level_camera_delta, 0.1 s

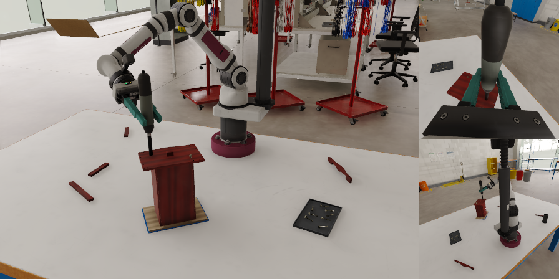R -157 350 909, 55 40 -73, -80 0 -60, 32. Camera 649, -1 41 91, 100 2 0

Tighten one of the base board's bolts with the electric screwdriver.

R500505500501500501490
